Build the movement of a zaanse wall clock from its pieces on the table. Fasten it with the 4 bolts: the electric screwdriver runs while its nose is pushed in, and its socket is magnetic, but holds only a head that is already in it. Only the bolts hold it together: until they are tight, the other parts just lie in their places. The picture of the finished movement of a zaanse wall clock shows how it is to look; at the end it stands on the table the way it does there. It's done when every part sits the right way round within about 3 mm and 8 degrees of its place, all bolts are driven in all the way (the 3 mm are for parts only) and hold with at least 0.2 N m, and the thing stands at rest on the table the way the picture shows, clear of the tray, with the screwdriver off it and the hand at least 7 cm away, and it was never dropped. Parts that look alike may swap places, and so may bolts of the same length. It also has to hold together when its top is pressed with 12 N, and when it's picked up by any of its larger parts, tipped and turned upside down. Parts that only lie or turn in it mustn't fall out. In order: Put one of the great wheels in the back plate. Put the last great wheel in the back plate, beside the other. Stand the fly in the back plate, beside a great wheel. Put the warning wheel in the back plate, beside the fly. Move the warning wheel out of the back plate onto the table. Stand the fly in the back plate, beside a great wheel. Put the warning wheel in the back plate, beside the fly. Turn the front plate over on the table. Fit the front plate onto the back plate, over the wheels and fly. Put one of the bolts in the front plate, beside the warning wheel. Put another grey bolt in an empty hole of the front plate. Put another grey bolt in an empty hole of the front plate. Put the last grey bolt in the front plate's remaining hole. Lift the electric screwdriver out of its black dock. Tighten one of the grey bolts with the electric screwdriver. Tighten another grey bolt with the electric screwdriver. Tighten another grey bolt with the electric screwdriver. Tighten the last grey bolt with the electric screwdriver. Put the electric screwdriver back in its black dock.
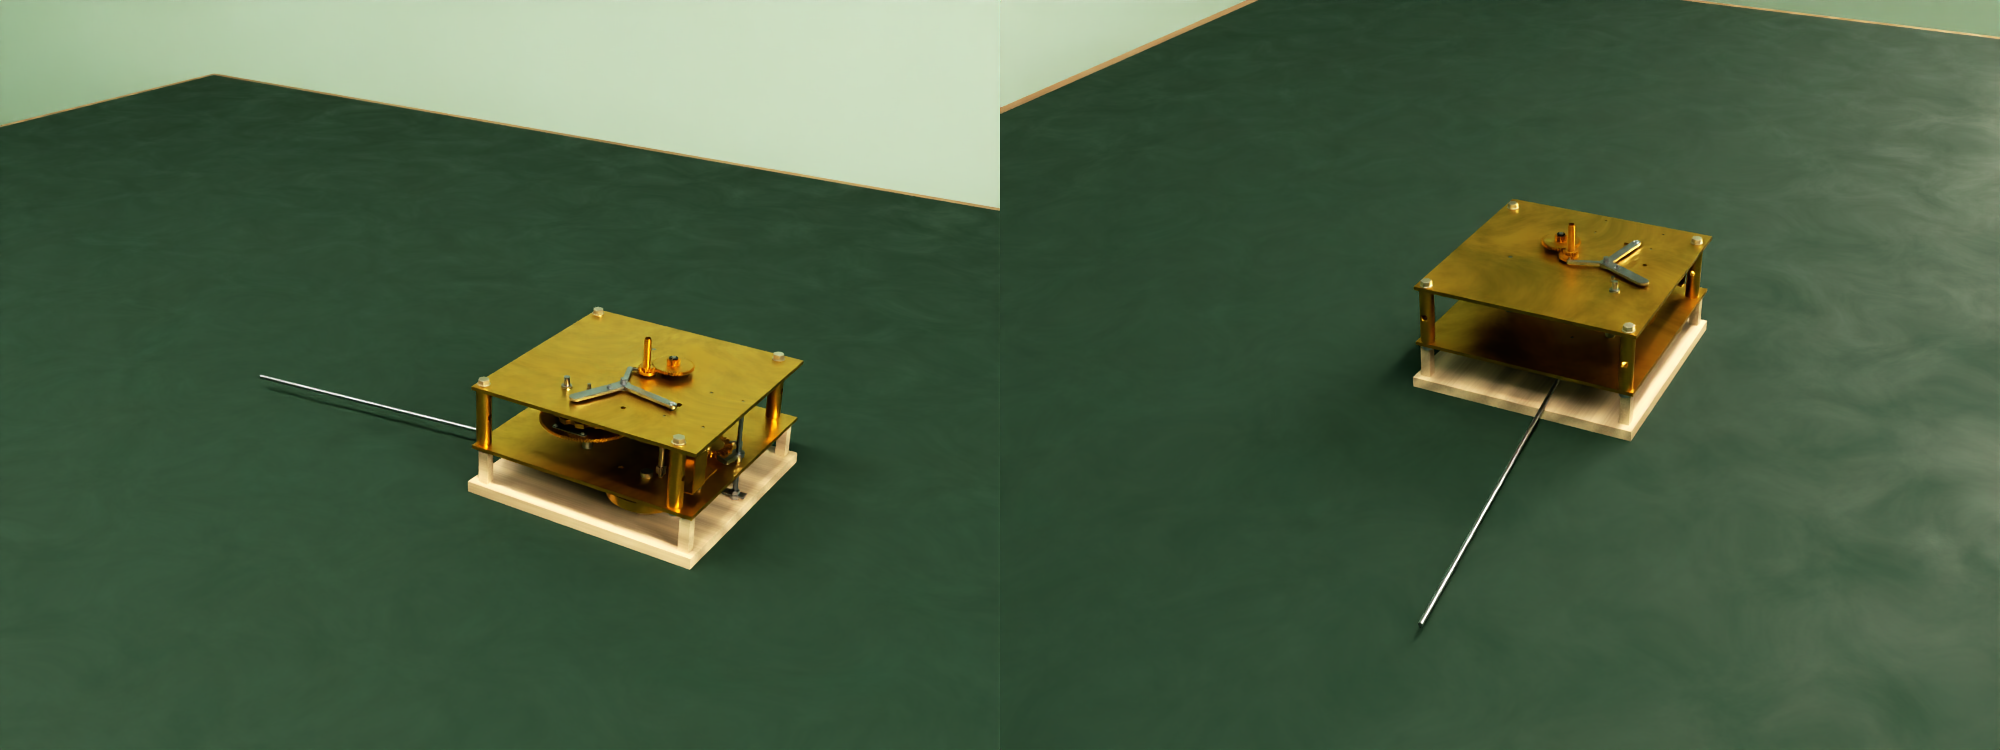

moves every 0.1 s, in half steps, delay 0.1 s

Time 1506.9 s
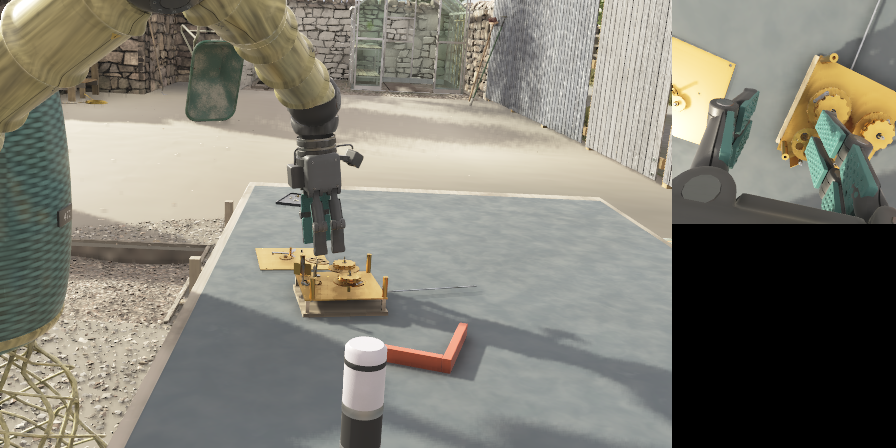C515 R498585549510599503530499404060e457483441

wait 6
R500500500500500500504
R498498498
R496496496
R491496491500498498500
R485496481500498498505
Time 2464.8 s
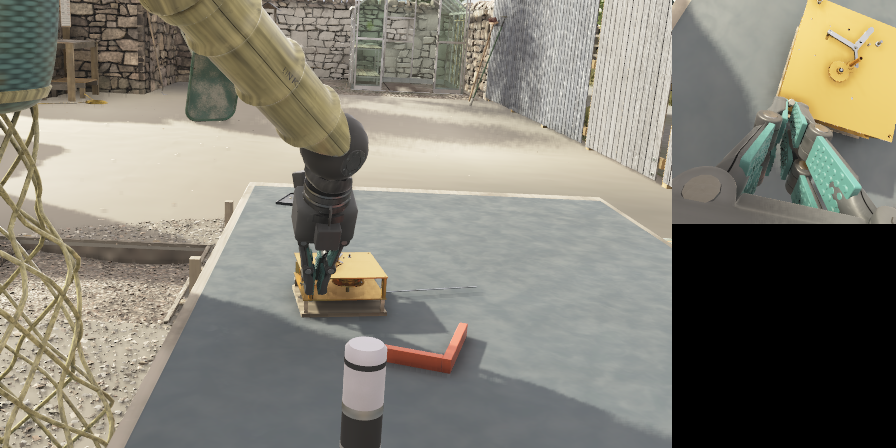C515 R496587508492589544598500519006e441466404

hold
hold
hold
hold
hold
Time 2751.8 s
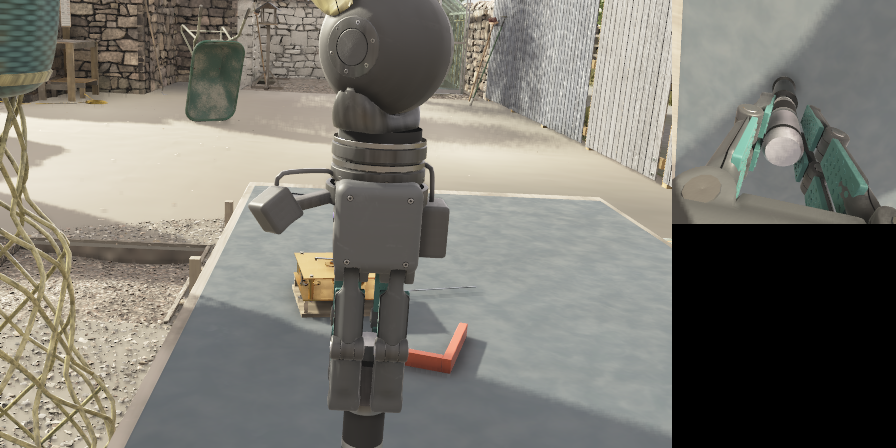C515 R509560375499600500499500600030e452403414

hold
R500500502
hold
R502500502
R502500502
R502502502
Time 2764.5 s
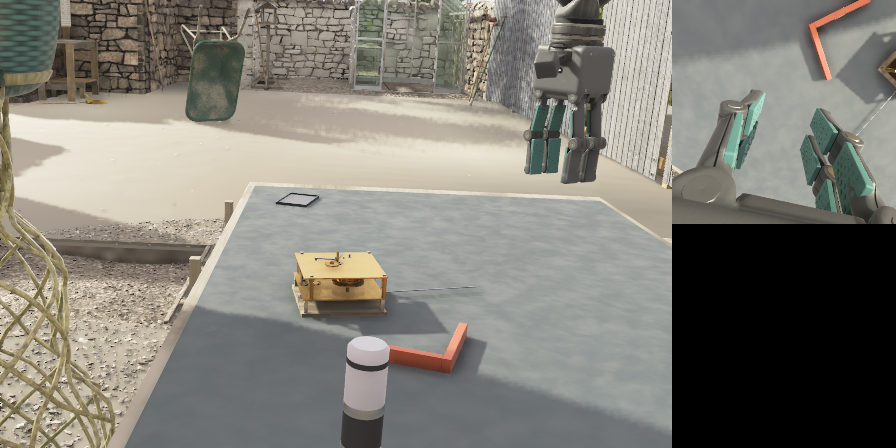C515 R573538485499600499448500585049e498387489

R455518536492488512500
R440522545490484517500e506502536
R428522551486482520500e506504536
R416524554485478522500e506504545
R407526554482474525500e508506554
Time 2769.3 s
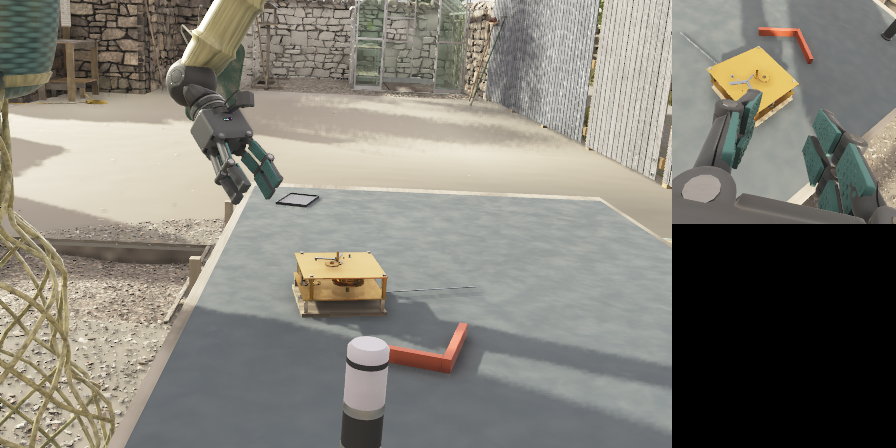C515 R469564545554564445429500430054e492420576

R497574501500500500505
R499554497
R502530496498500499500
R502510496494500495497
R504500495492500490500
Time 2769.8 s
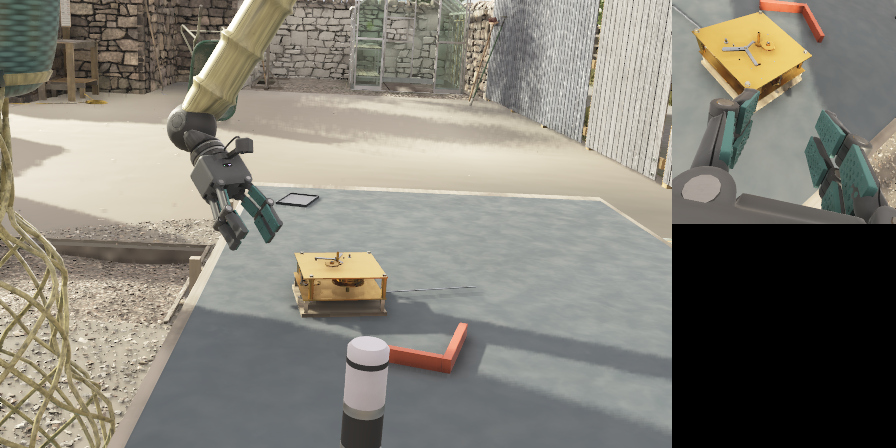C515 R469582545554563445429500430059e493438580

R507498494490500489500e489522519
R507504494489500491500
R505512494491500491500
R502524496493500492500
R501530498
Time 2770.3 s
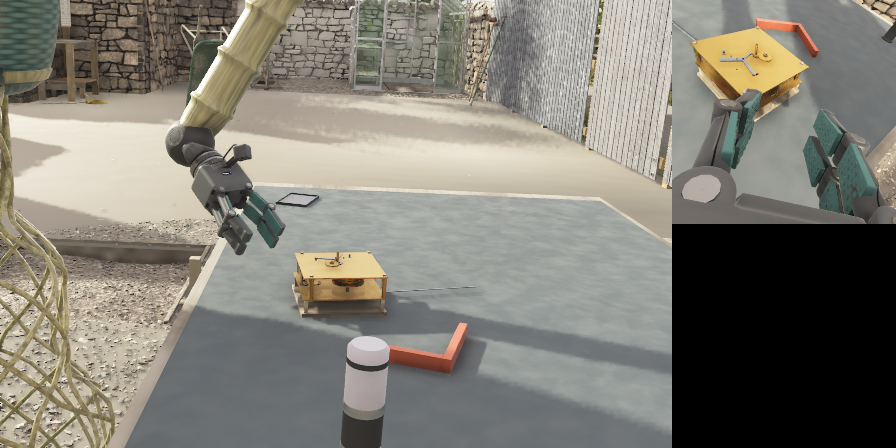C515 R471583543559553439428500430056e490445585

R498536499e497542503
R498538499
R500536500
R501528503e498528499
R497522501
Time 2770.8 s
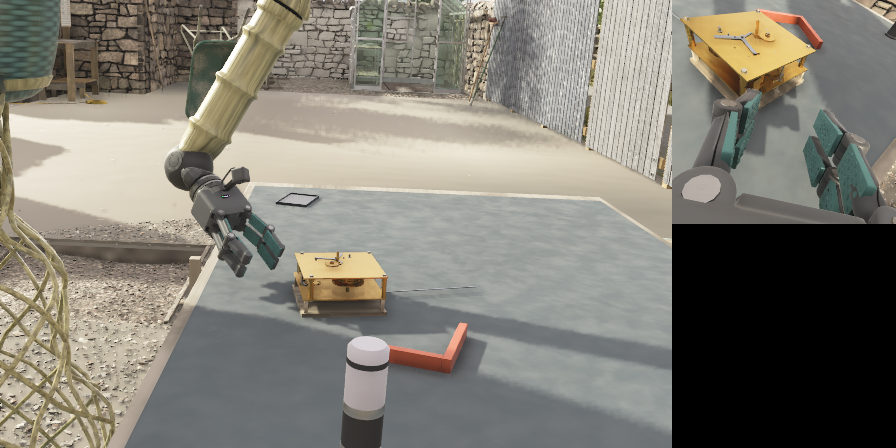C515 R471593543560550438429500430056e488455587

R500514500
hold
R500502500
hold
hold
hold
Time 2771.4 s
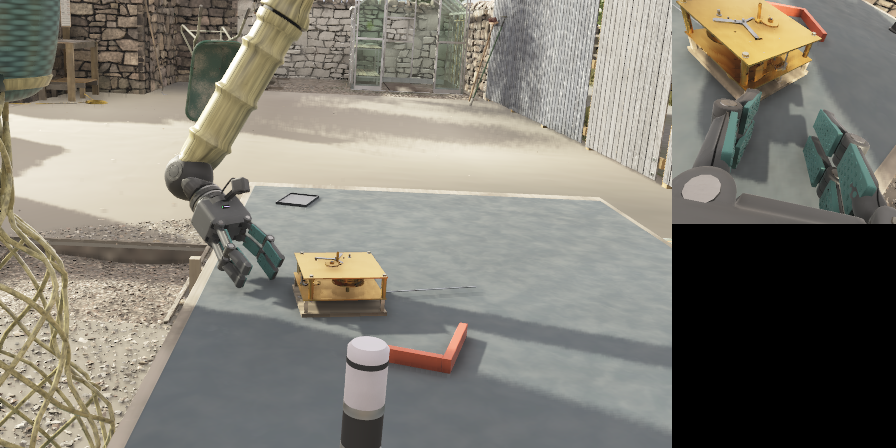C515 R471596543560551438429500430056e488459587

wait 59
R501500498
R503500493
R507502485
R511504481
R514502480
R514500484
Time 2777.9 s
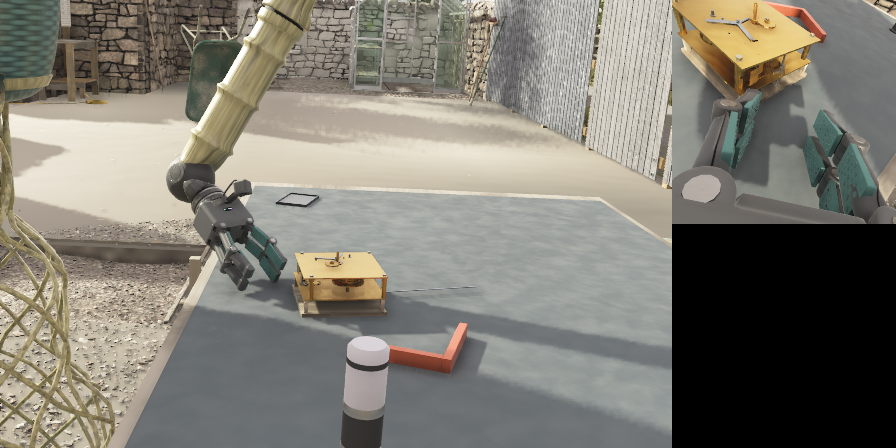C515 R473597540560551438429500430056e489459586

R512500488
R510500493
R508500497e506500492
R506500501
R504500502
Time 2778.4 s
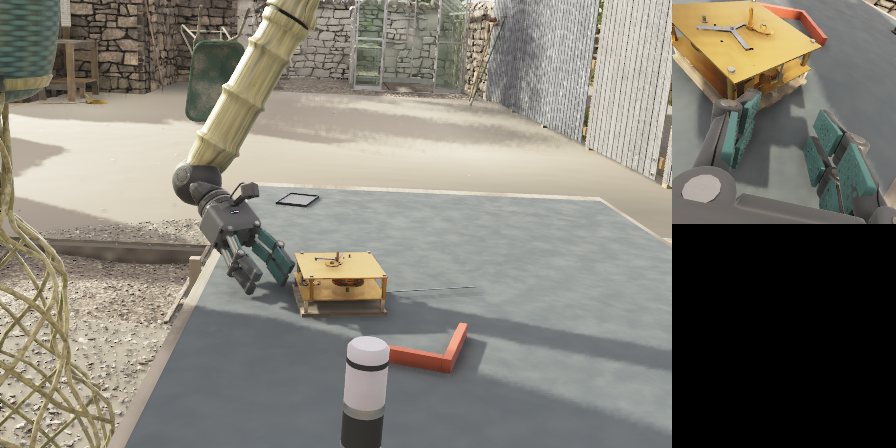C515 R476597537560550438429500430056e491459584

R504498502
R502500501498500499500
R502500501
hold
hold
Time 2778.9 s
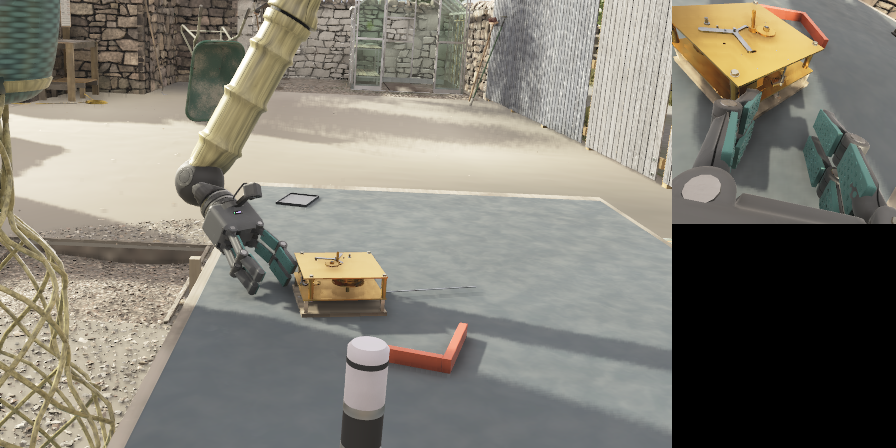C515 R477597538561550438429500430056e491459584

hold
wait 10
R497498501
R494498504
R491500505
R488500508
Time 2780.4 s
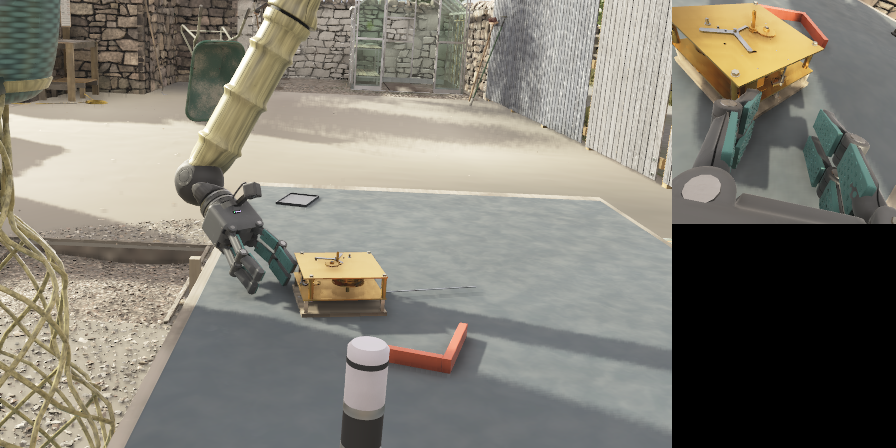C515 R477597538561550438429500430056e490458584

R486498511
R485498513
R484498515e496502505
R486498516
R490498513
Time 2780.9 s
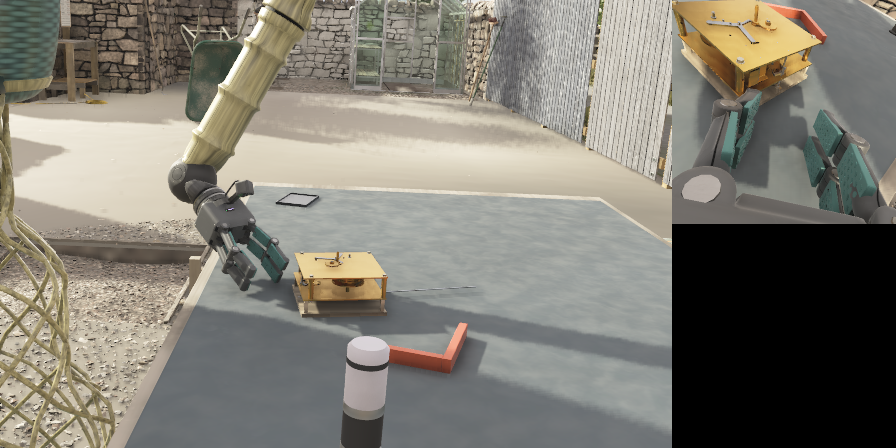C515 R472596542561550438429500430056e488459587

R494500508
hold
R499500502
hold
hold
hold
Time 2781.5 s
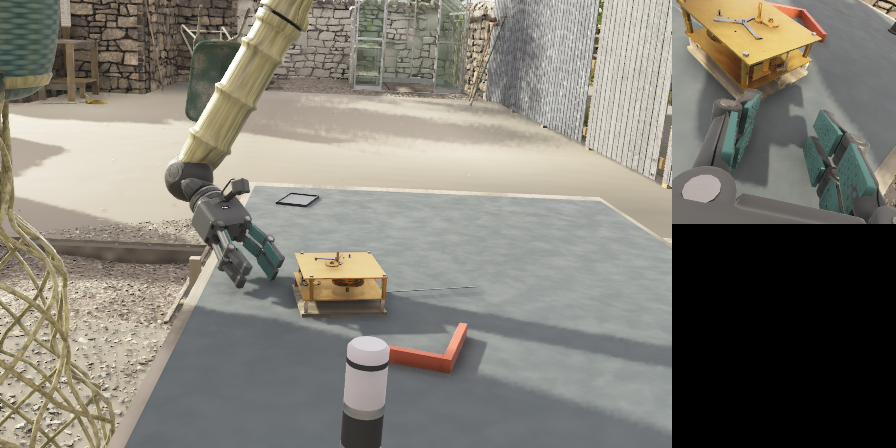C515 R471597543561550438429500430056e488459587

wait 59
R500498500
R499494502
R499488502
R497478503
R497468503e503472499
R496460505
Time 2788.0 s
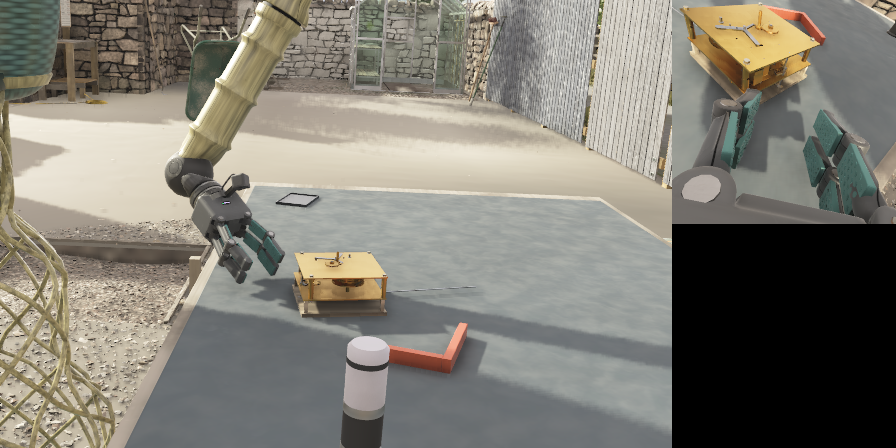C515 R471594544561550438429500430056e488456588

R496456505
R494456504e501460498
R494456504
R496456505
R496458505e499460497
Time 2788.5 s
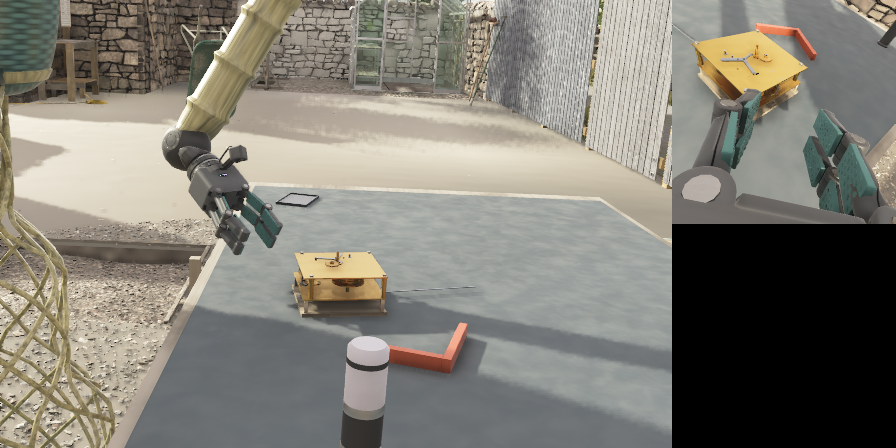C515 R470581545561550438429500430056e488443588

R496460505
R497466503
R499474502
R497488501
R499494502
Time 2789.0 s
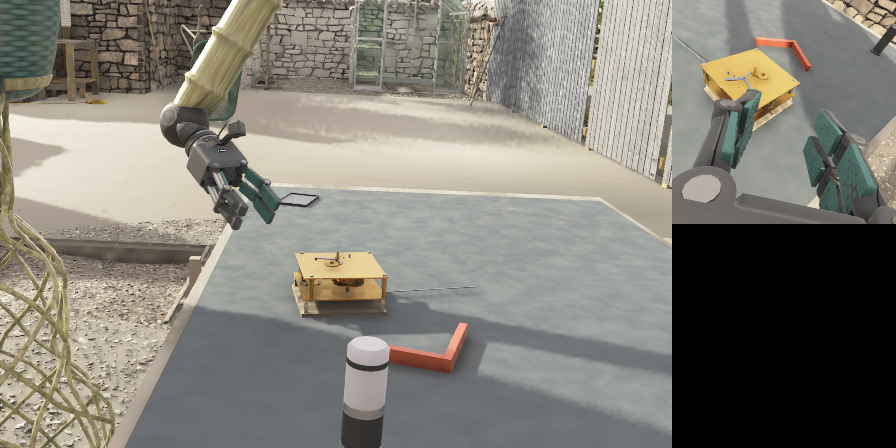C515 R469572546561550438429500430056e487436587

hold
hold
R500500500
hold
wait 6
B500500501
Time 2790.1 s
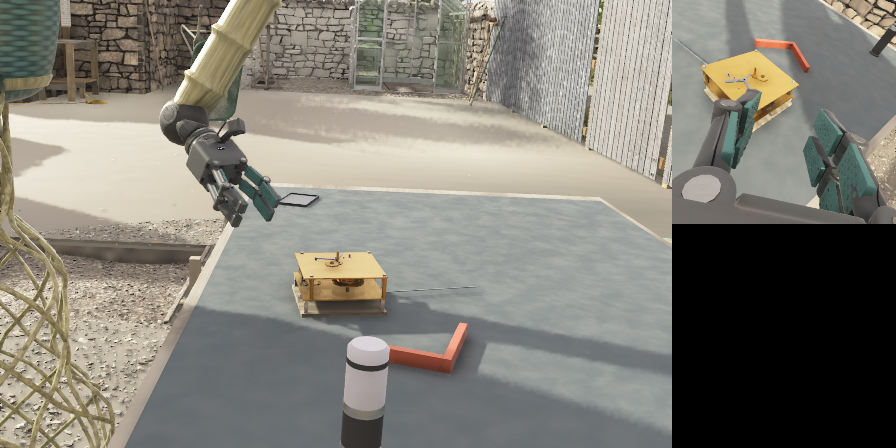C515 R469572546561550438429500430056e487435588

R499500506500498500500 B500500508
R501500518500496500500 B500500520
R499500535500492500500e490498513 B500500533
R496498545500490500500 B500500545
R493498546500490500500 B500500555
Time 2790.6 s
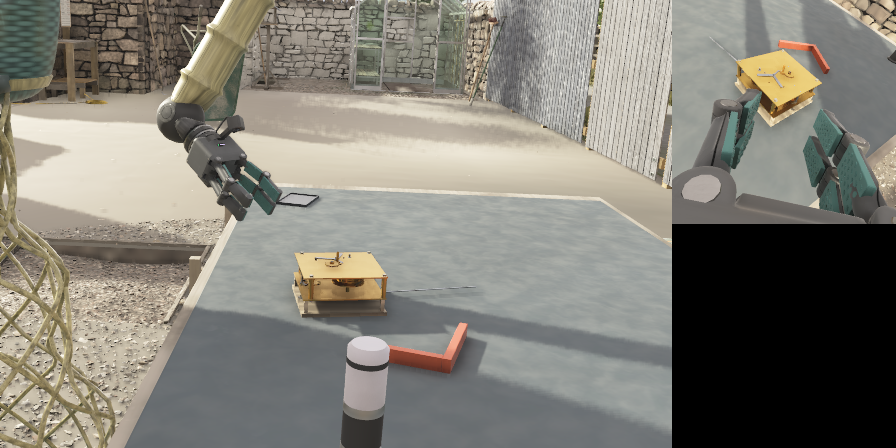C515 R468572561567550446437500422056e483435598

R493500544500490500500 B500500564
R491500537500492500500e483500515 B500500570
R492500529500494500500 B500500573
R493500518501496498500 B500500574
R495500509 B500500572
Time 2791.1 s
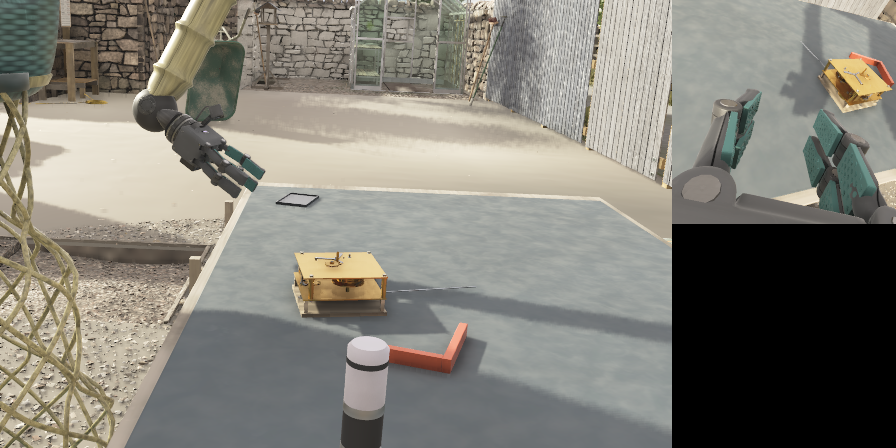C515 R457572602581550471466500406056e461434635

R499498499 B500500567
R505500490 B500500560
R511500481500504500500 B500500552
R517500475500506500500e526502491 B500500541
R522500471500508500500 B500500528
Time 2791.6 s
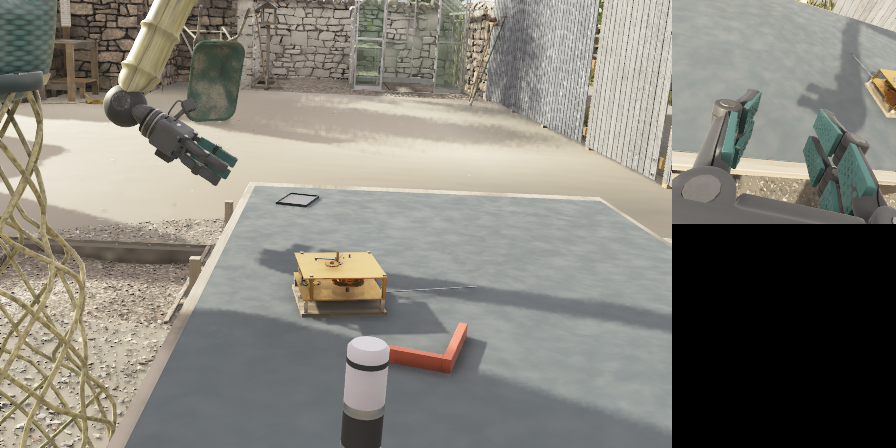C515 R442572626586550490488500401056e434434663

R527500464500510500500 B500500515
R530498461500510500500
R524500462500510500500
R515500475500508500500e526504494
R509500488
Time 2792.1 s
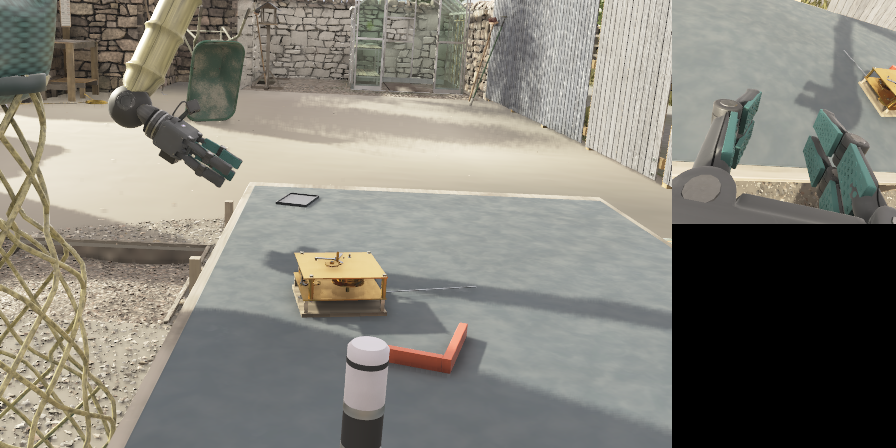C515 R446572620585550485483500402056e437435664

R504500495
hold
hold
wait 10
E497500
E480500
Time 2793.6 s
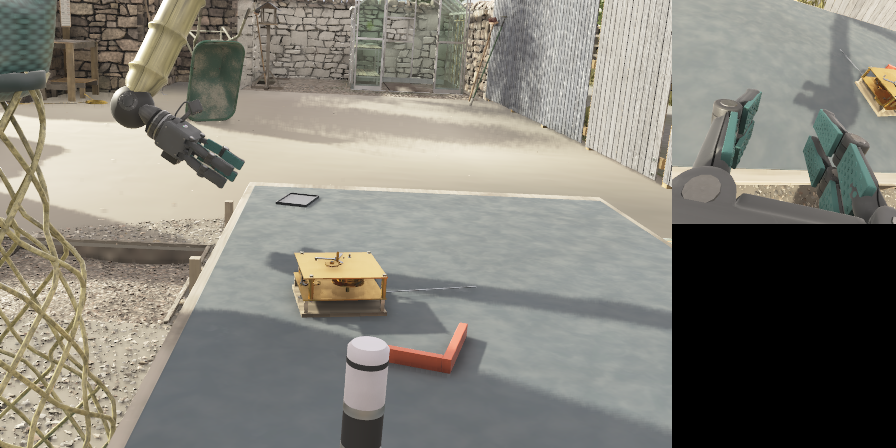C515 R447572619585550484482500402056e439435664

E451500
E418500
E388500
E367500
E356500
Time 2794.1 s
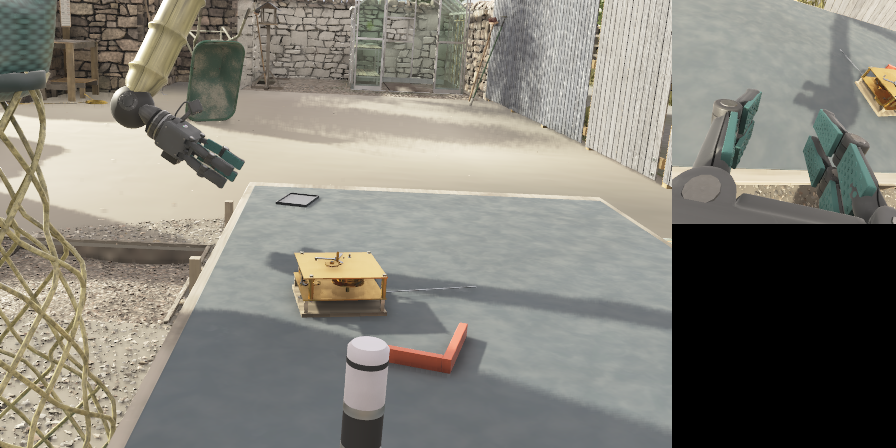C515 R447572619585550484482500402056e439435664

E359500
E374500
E400500
E434500
hold
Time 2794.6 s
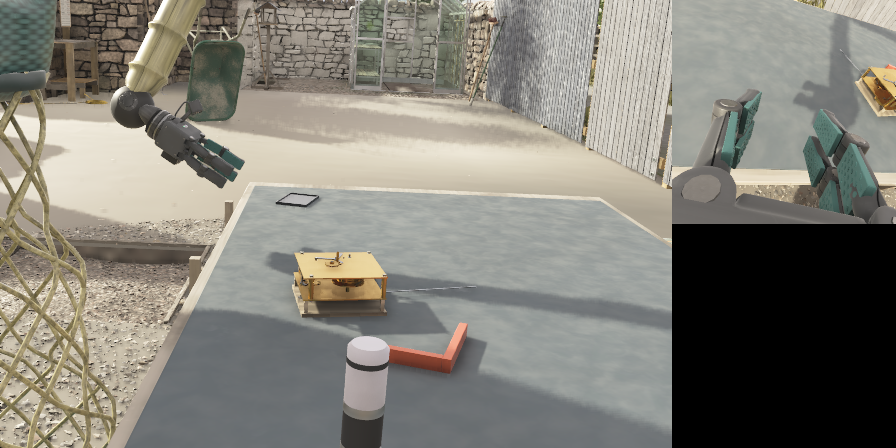C515 R447572619585550484482500402056e439435664

hold
hold
hold
hold
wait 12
R502500496496498500505
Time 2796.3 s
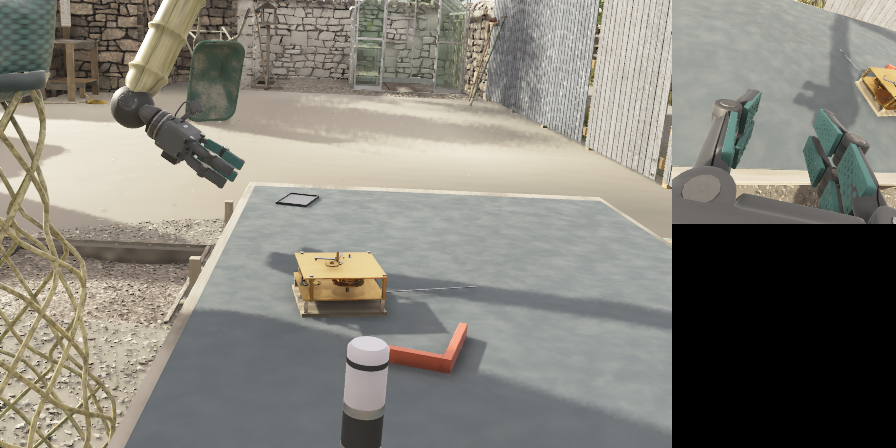C515 R447572619585550484482500402056e439435664

R507500489488496503500
R514498478477494509505
R522496465465490514500e529488489
R529498455454486519506
R534498446444482524500e540484482
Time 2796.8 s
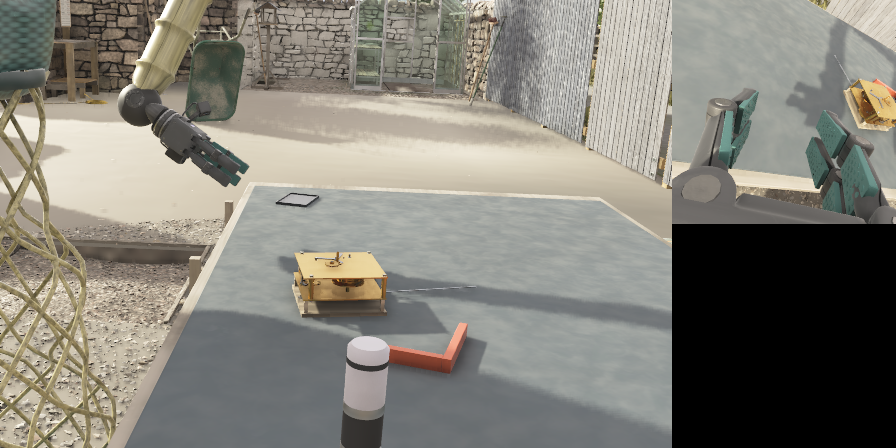C515 R451571613583552479489478403066e442434663

R538496442440478527504
R540496441441478528500e544482477
R540496441441478530505
R540496441443478532500e542484477
R538494442443478532505
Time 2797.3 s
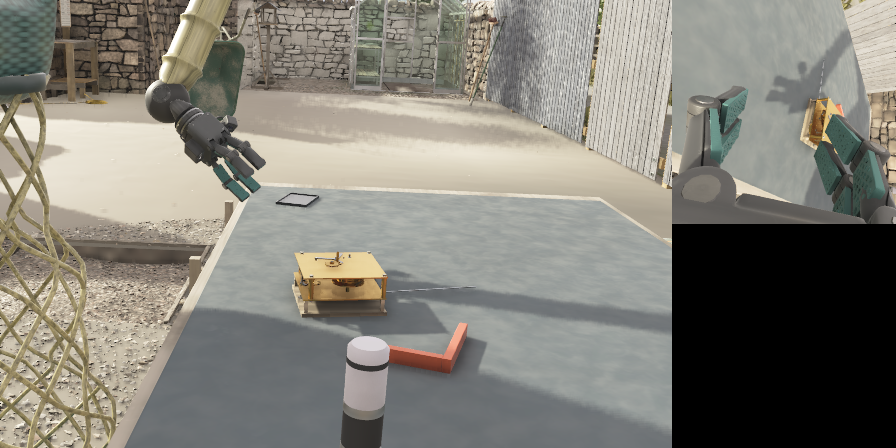C515 R462571597574557464521430431077e453430657

R538496442443478534500e538488480
R538496444446478538504
R538496444448478540500e536490478
R538496442448476540505e534494478
R538496442448476540500
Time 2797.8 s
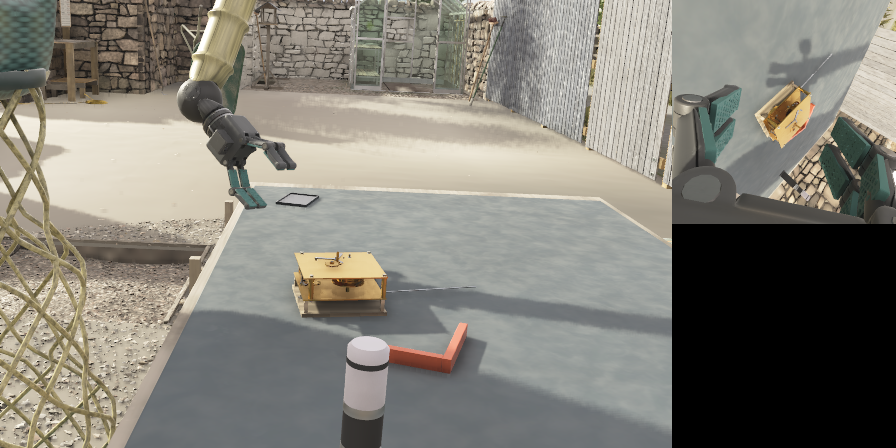C515 R473570581563558449558421481092e463426652

R538496442450478542505e532496478
R540494443453478545500
R540496441453478547504e534500478
R538494442453478547500
R536498446457480545504e536508476
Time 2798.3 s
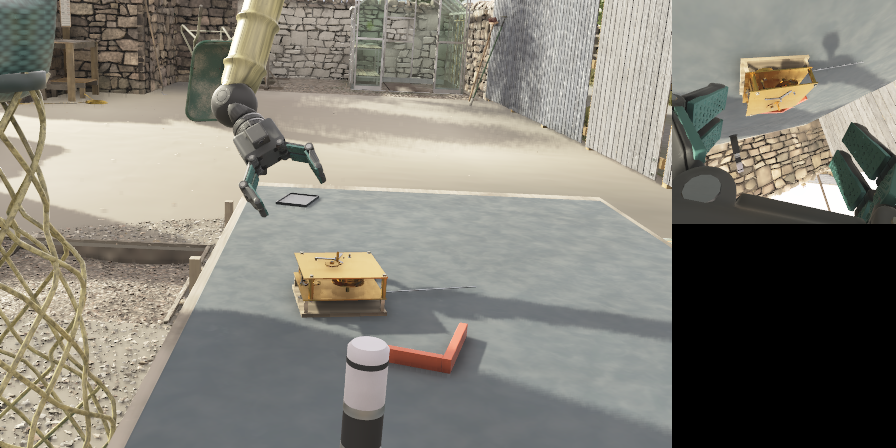C515 R484569564551555434585455528105e472426646

R535502450463482544500
R530510457468484538500
R524520465477488527500
R514532476486494518500e523540489
R509542487
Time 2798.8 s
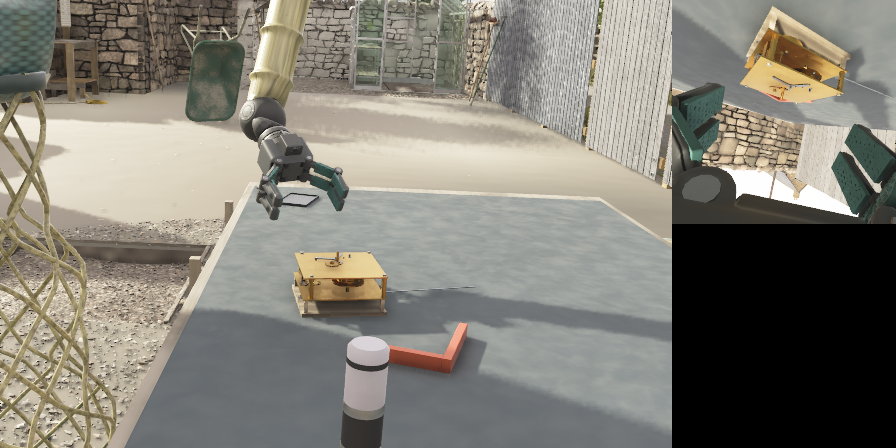C515 R493572552543550425587497548110e480431640

R505548493498498502500
R504550496e506554499
R502548496
R502544496
R502538496
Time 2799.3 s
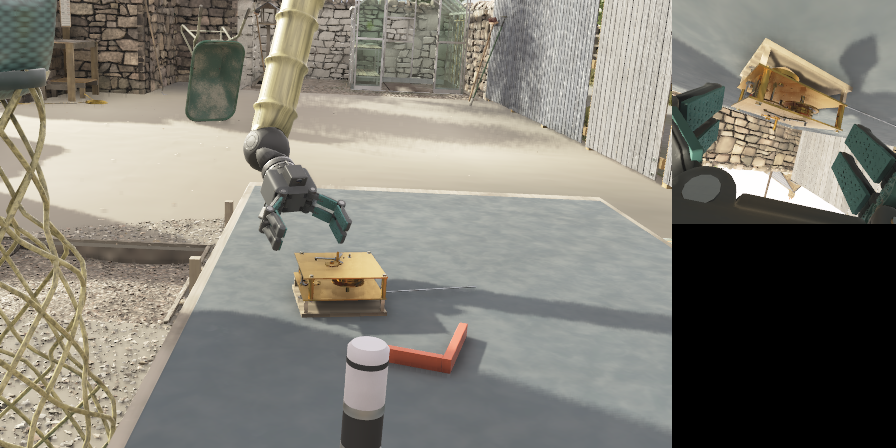C515 R494586550543550424587500549110e483445640

R502532496e505530493
R502524496
R502520498
R500514498
R500508500
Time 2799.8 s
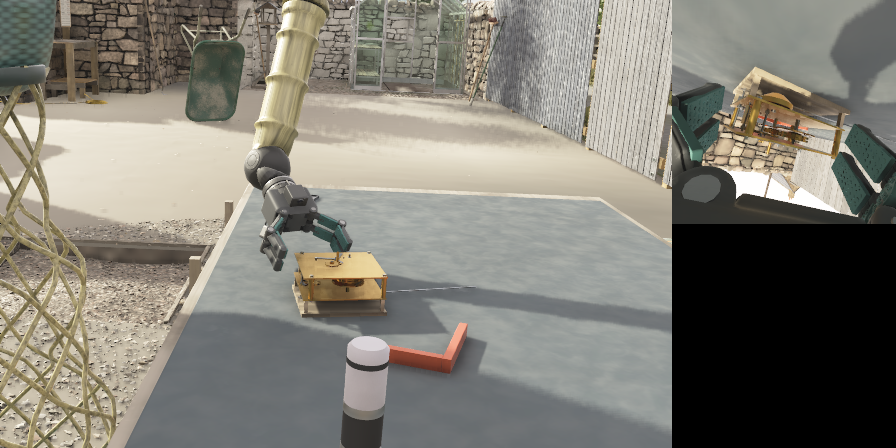C515 R495593549543550424587500549110e484454639

hold
hold
hold
R500500500
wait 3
R498494500
hold
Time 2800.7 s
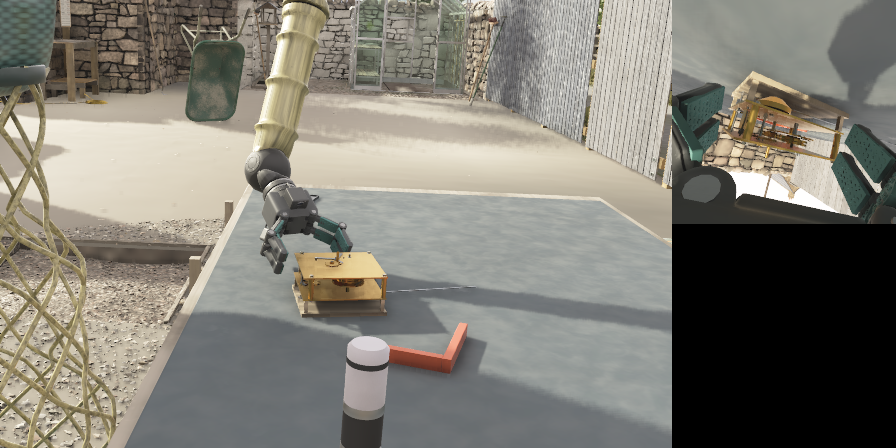C515 R495594549543550425587500549110e484455639

hold
hold
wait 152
R500496498
R500490498
R498480500
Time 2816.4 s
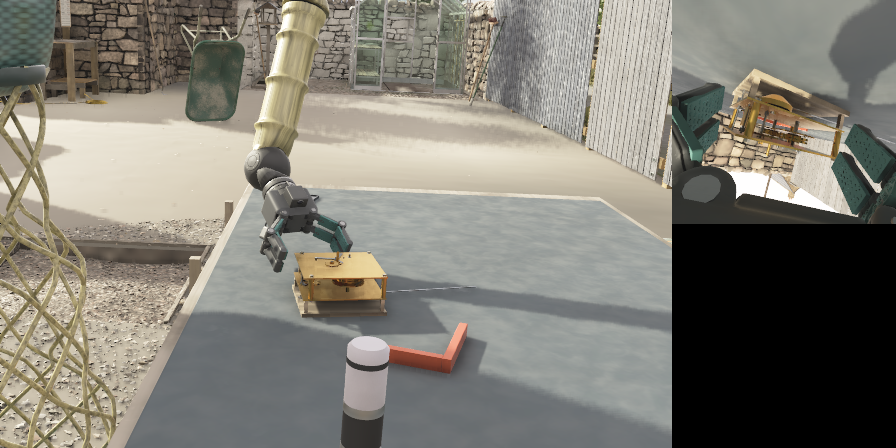C515 R495593549543550425587500549110e484454639

R498470502
R500462500
R500458498e504460498
R498456500
R498458500
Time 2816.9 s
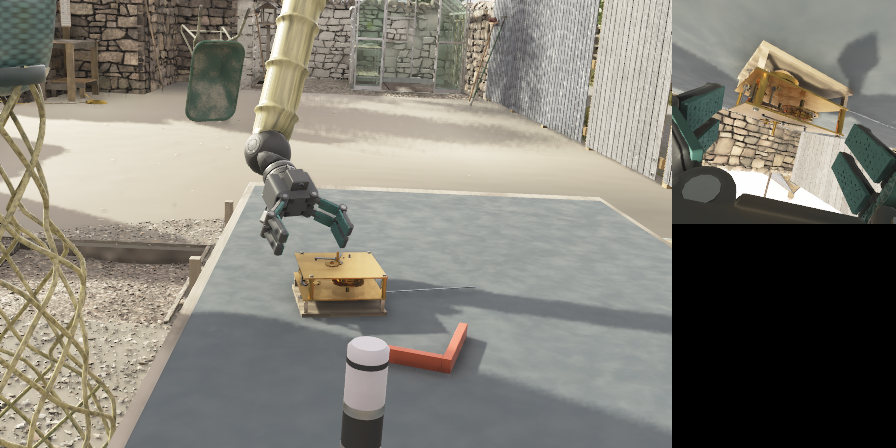C515 R495585549543550425587500550110e484446639

R498460502
R496462504
R495472509e498470498
R493482513
R490490515
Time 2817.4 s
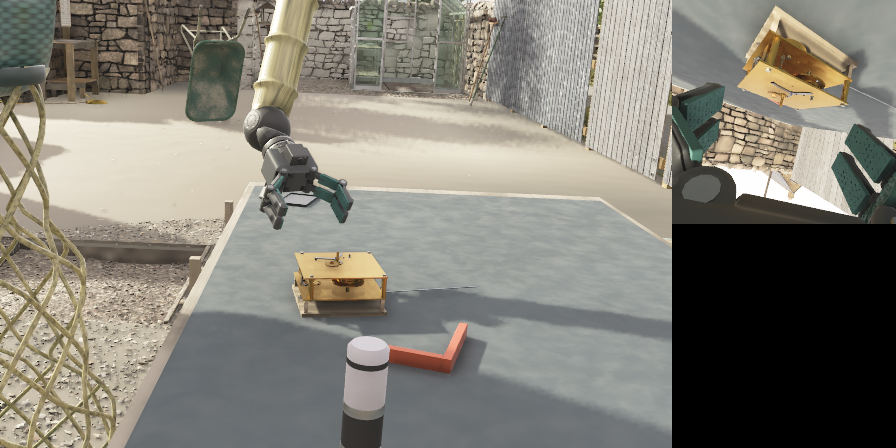C515 R494575550543550425587500550110e483435639

R488496521
R488502521
R488508519
R490506515504500502500
R493498513511502505500
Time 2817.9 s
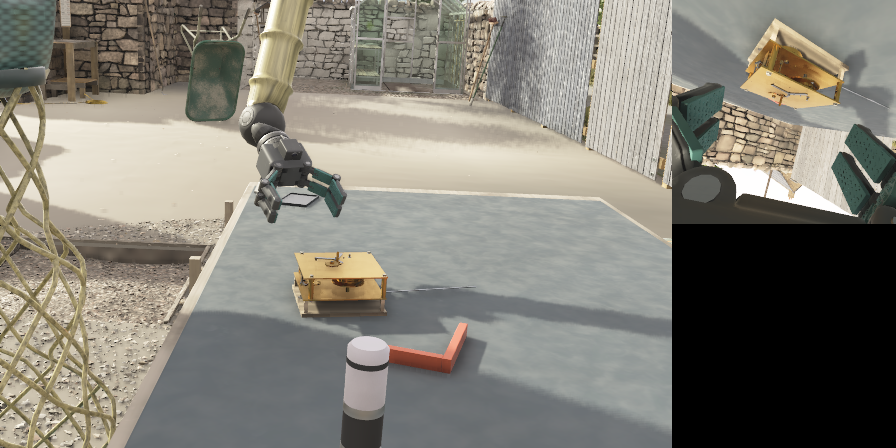C515 R491575556543550425587500550110e480433641

R495480511517502510500
R493460511526500513500
R491440513534500518500e499380470
R491424513536500520500e479362472
R489424513534500520500e498362442
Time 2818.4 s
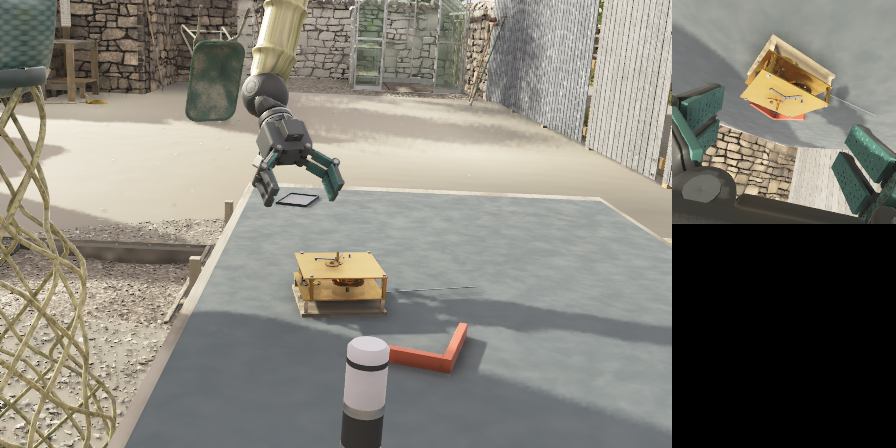C515 R490567559536568436587500549110e482414636

R489434511530500517500
R495454507521500512500
R498472502513500509500
R498486504507500505500
hold
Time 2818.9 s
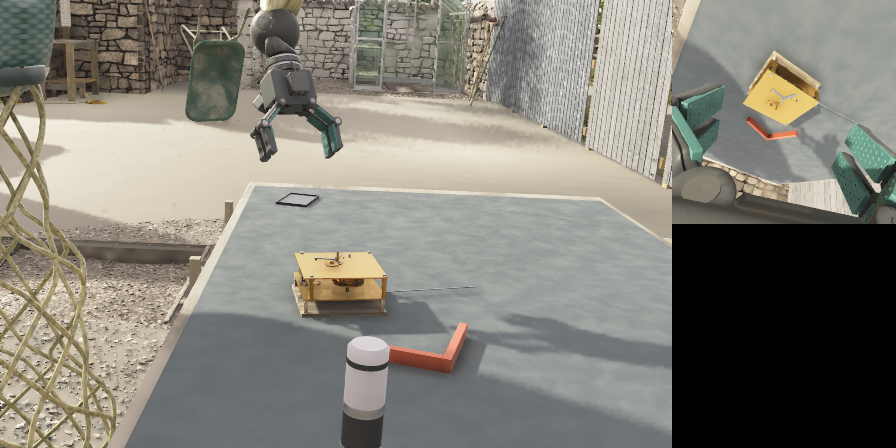C515 R488551561525586456587500549110e485384615

hold
hold
hold
hold
hold
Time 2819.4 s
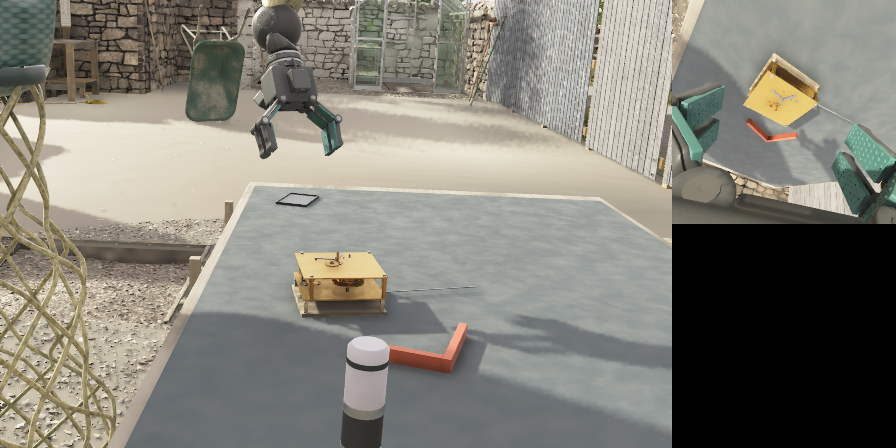C515 R488551561524587457587500549110e485384615

hold
hold
hold
hold
hold
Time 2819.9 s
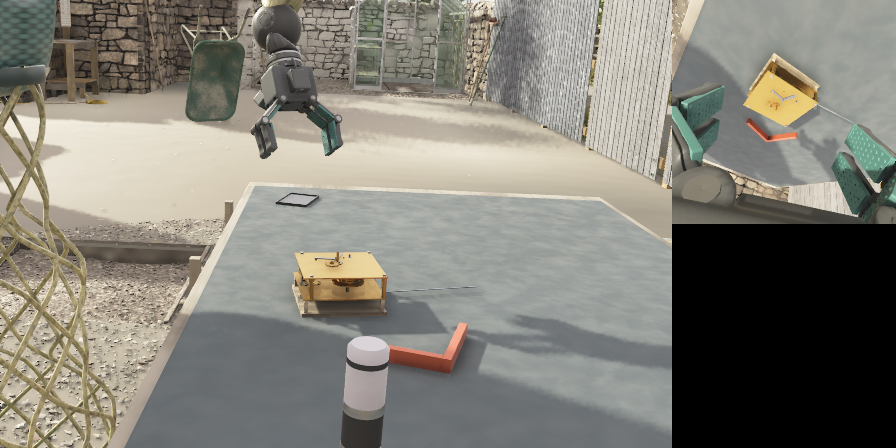C515 R488551562524587456587500549110e485384616

hold
hold
hold
hold
hold
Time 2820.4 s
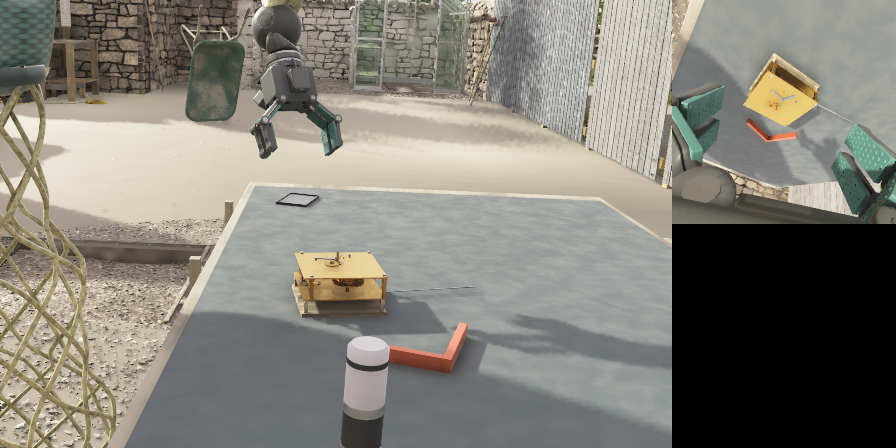C515 R488551562524587456587500549110e485384616

done
